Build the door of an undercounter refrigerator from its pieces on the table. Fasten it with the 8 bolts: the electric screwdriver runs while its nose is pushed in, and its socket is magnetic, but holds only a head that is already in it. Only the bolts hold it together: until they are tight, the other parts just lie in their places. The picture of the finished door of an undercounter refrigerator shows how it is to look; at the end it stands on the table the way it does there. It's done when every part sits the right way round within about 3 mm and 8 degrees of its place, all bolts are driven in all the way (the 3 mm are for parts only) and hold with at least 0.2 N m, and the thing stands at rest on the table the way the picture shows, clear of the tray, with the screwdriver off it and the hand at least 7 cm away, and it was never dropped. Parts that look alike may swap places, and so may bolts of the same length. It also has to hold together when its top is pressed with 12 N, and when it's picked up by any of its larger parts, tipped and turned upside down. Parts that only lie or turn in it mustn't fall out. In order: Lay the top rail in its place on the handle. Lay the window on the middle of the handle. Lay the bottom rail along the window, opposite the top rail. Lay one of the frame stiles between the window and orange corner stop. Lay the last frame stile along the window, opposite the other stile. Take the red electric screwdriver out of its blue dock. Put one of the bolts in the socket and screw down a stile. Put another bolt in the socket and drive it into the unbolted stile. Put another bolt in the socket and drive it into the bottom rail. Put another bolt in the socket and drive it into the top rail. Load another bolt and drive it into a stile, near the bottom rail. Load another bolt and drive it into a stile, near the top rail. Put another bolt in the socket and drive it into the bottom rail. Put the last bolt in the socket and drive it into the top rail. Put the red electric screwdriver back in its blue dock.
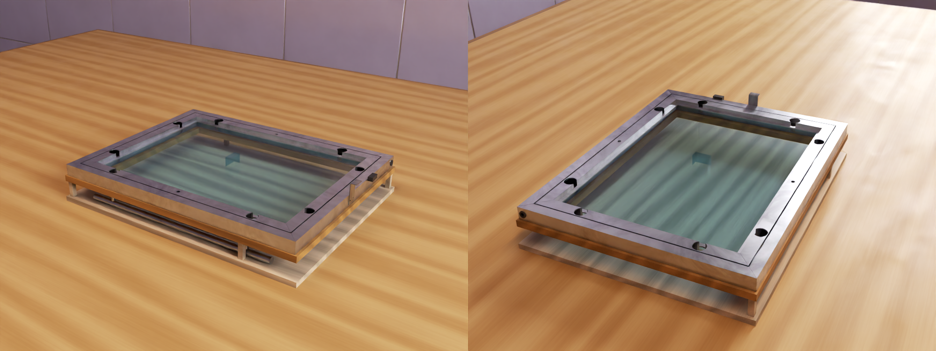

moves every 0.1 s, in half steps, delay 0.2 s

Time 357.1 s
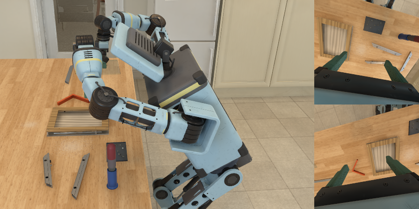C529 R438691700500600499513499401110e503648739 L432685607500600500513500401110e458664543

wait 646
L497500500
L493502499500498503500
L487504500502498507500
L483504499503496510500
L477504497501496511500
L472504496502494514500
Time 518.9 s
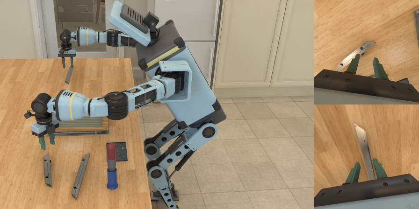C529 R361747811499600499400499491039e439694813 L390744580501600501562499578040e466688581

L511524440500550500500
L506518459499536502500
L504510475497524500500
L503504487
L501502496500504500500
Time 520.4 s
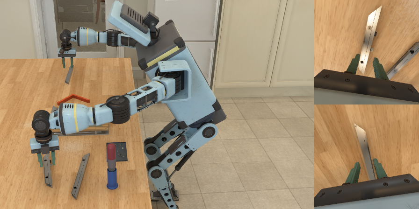C529 R361747811499600499400499491039e439694813 L394751560500600500595499531040e468692580

L500508500
L499516502
L499526502
L497532500
L498532499499498502500
L498528499
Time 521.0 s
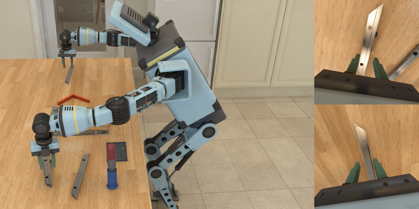C529 R361747811499600499400499491039e439694813 L394756560501600500595499531040e467693580

L498520499
L497510500
L498504499
hold
hold
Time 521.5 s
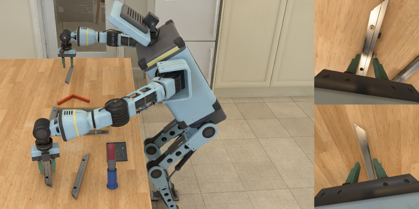C529 R361747811499600499400499491039e439694813 L393761560500600500595500531040e466696582

hold
hold
L500500500500500500460
hold
hold
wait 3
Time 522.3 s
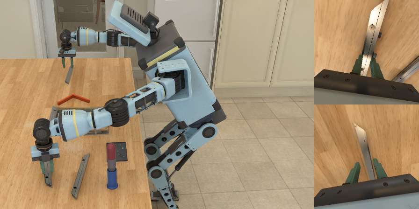C529 R361747811499600499400499491039e439694813 L393761560500600500595500531023e466696582

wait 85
L500496500
L500490500
L500480500
L500468500
L502456504
L505448509
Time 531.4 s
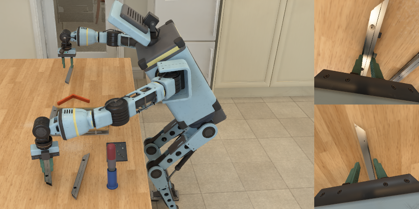C529 R361747811499600499400499491039e439694813 L393758560500600500595500531023e466695581

L510446523501502498500
L516446538
L524450554500504500500e536472470
L532456563500504500500
L541462575501504498500
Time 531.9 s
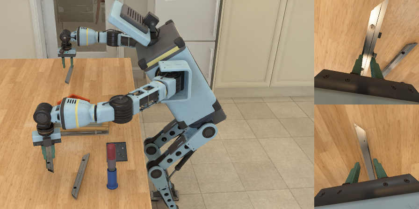C529 R361747811499600499400499491039e439694813 L396744566500600500595500530023e471689577

L543466584501504498500
L542474589501504498500
L540478589501504498500
L541486590501506498500
L544494590501506498500
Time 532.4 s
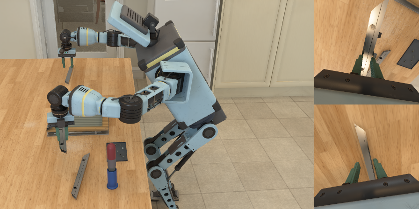C529 R361747811499600499400499491039e438694814 L407735588500600499596500526023e481685570

L546500591503504500500e504494498
L544502593503504500500
L543502594500506500500
L543502594500506500500
L542500593501504498500
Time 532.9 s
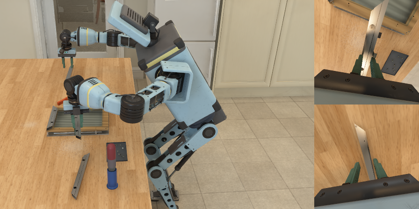C529 R361747811499600499400499491039e439694814 L419734612500600499598500522023e483684569

L543502592501504498500
L544506590501506498500e468494521
L546512591503506500500
L544516593503504500500
L542520589500504500500
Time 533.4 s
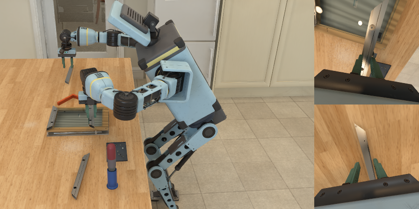C529 R361746811499600499400499491039e439694813 L431734637500600499599500517023e476683574

L537522582500506500500e450502542
Re500502503 L535526573
L529526558500504500500
L517528543
L509538527
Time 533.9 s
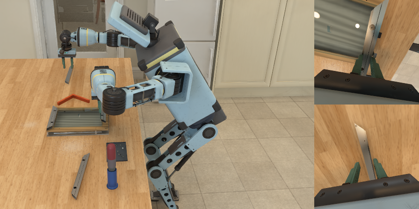C529 R361746811499600499400499491039e439695814 L441740659500600499599501513023e463684584

L501534516
L498530506
L499524502
L497516500
L497510500
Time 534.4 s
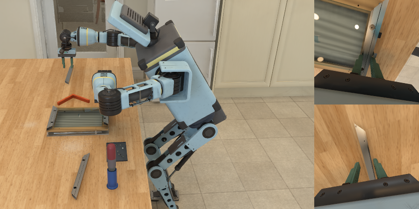C529 R361747811499600499400499491039e439694814 L443750665500600499599500512023e458689590

L498506499
hold
hold
hold
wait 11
L497502500501500498500
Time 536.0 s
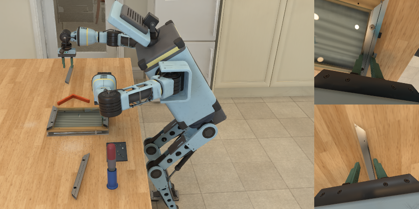C529 R361747811499600499400499491039e439694814 L442752665500600499599500512023e458690590

L497504500
L498504499
L500506500
L500508500
L500506500
hold
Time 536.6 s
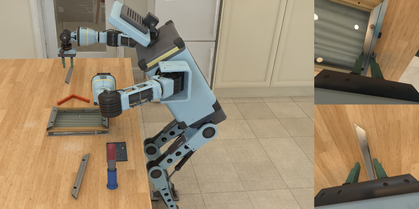C529 R361747811499600499400499491039e439694814 L442753665500600500599500512023e458691590

L500506500500500500500
hold
L500500500
hold
hold
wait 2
